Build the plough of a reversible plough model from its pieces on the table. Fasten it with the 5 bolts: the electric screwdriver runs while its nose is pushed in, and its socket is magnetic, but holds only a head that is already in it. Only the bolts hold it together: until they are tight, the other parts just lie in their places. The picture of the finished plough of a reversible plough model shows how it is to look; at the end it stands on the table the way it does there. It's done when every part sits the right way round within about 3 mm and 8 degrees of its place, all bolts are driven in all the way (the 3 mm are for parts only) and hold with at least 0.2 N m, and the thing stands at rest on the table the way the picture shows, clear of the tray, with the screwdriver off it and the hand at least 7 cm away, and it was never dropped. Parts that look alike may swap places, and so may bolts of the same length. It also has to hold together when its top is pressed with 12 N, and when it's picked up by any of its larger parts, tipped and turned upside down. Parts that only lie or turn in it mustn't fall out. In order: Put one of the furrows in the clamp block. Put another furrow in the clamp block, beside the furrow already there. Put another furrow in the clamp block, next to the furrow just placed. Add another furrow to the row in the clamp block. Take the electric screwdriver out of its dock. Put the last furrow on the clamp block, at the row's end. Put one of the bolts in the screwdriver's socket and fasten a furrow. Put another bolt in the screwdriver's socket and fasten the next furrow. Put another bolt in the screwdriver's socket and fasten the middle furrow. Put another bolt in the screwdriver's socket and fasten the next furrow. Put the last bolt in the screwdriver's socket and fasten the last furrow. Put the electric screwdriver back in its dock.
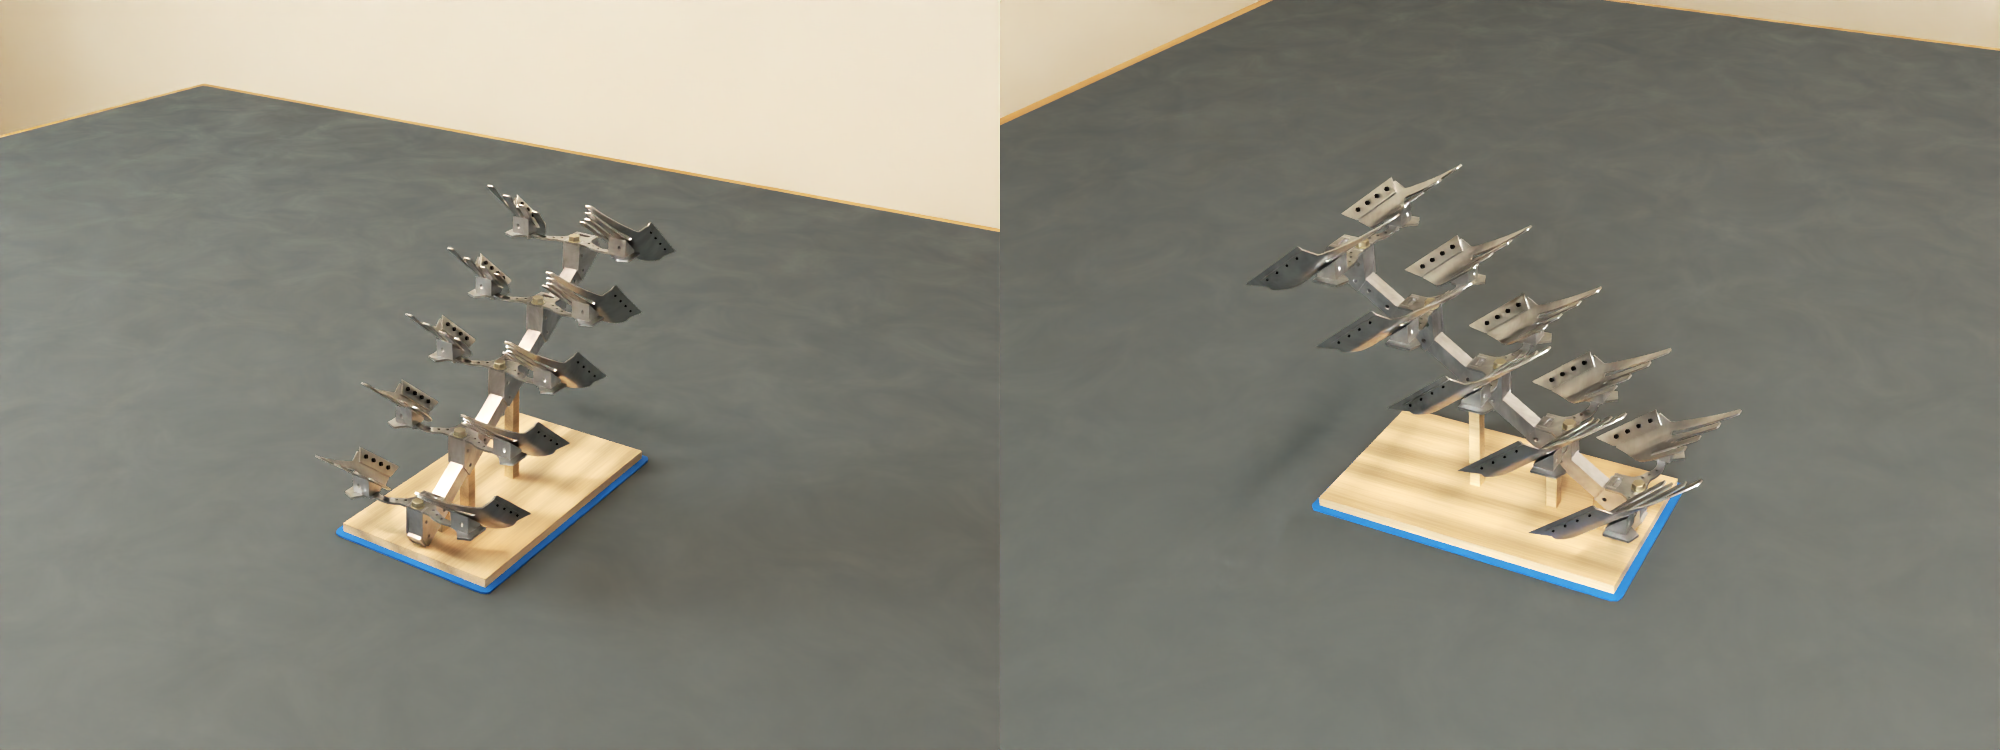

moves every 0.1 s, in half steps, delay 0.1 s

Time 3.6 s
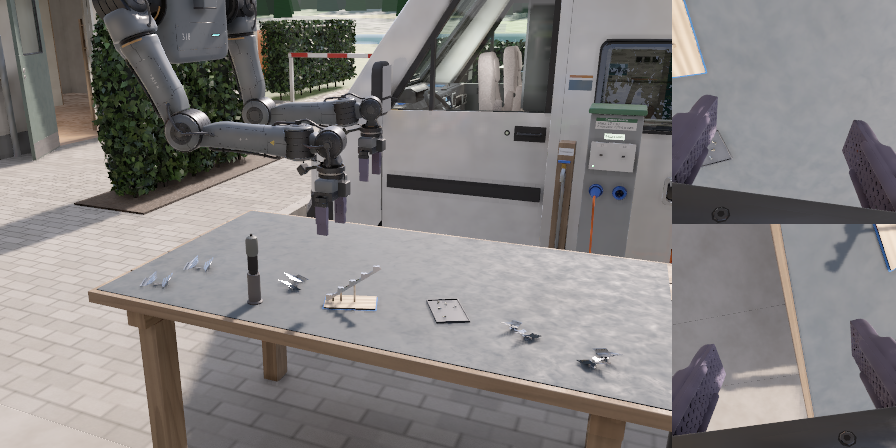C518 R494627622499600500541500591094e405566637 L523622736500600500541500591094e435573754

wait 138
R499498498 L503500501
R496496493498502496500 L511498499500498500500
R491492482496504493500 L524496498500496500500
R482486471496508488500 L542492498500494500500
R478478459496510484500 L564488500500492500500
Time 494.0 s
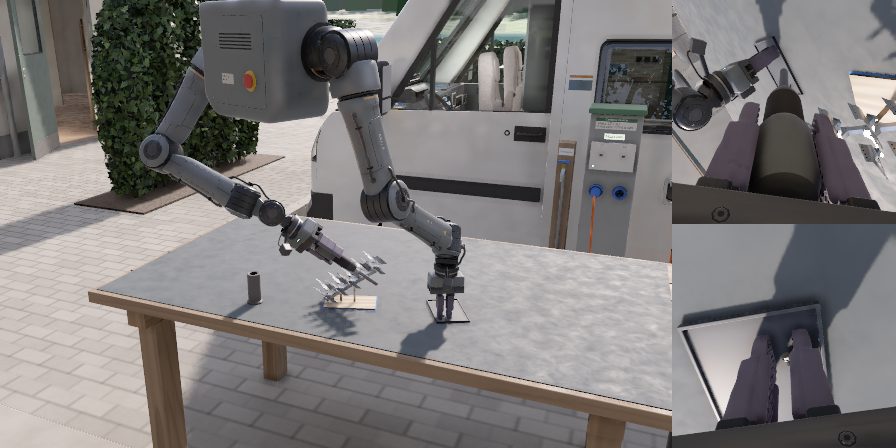C518 R573705653501600500400501493015e526602596 L497657645581559508450562561037e378589670

L512510480514498492500
L507506487509500495500
L502502492504500498500
L501500497
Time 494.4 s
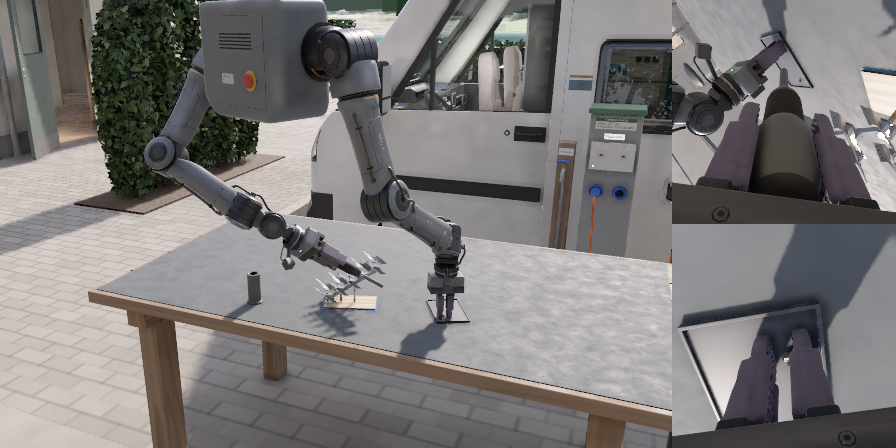C518 R573705653501600500400501493015e526602596 L499659642583555513451559565037e382590666

hold
hold
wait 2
L500498500501500497500
hold
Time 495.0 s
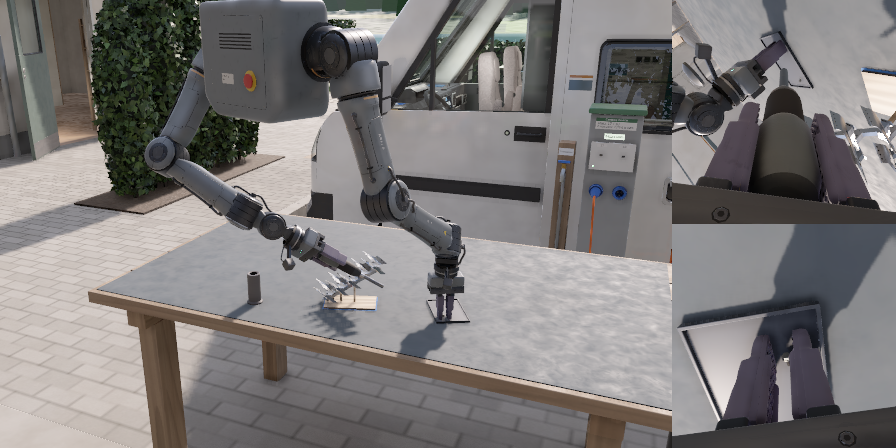C518 R573705653501600500400501493015e526602596 L499659642583554513451559565037e382590666

hold
hold
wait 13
R500498500
R500492500
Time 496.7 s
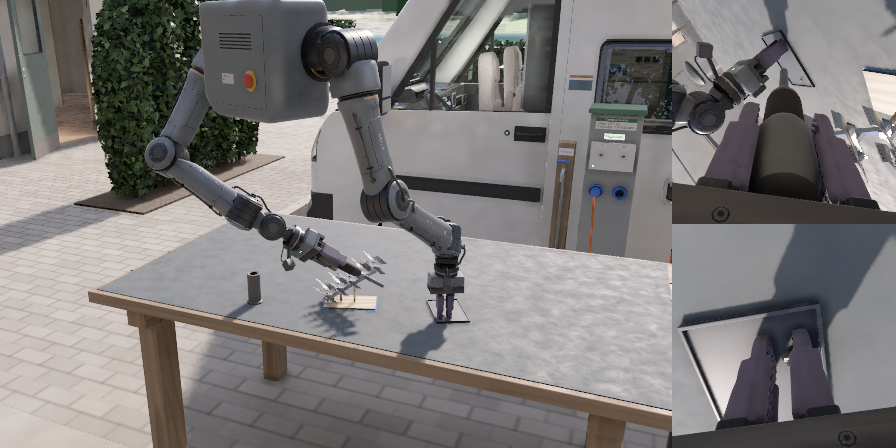C518 R573705653501600499400500493015e526602595 L499659642583554513452559565037e382590666

R501486502500500500496
R502484508
R500486513
R498490522500500500506
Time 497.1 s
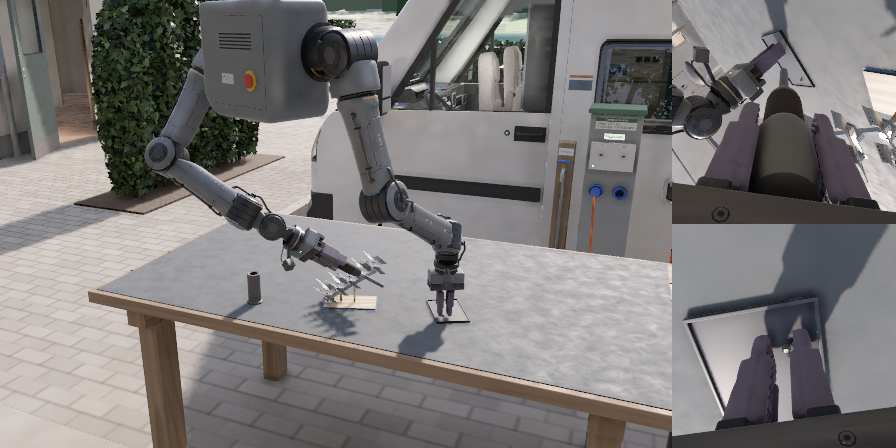C518 R573702654500600499400500493011e525602595 L499659642583554513452559565037e382590666

R498496522
R497502520
R497504515500498500500
R498506508
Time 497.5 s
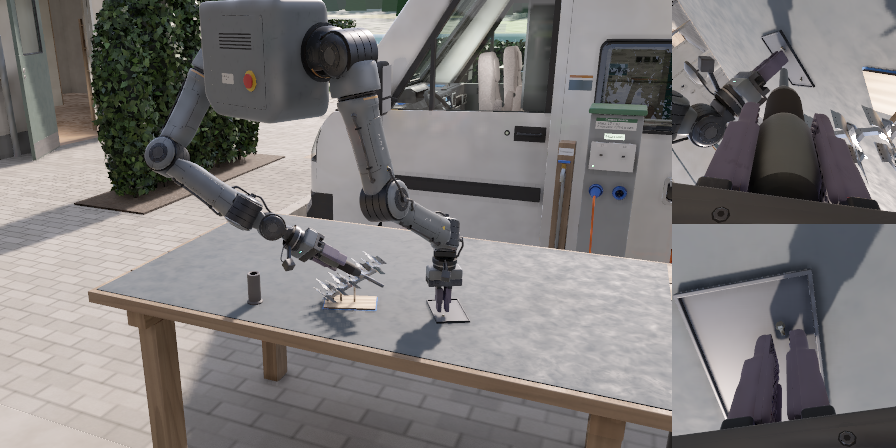C518 R572702659500600499400500492011e526602598 L499659642583554513452559565037e382590666

R499506503
hold
hold
hold
hold
